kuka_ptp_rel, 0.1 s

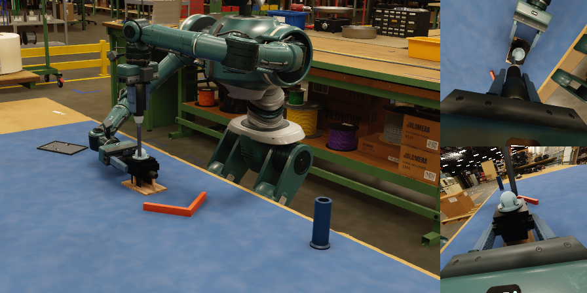R joints 39 27 -62 75 -44 53 -97, 455 32 819, -7 99 -14, 100 7 0, 72. L joints 98 25 -86 92 -82 96 -12, 467 73 1003, 0 -1 -100, -99 -17 0, 34. Torso joints 353. Base. Camera 1268 1432 1377, -60 -74 -30, -78 62 2

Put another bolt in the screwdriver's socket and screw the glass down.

R: GRIP(61.5)
L: GRIP(0.2)
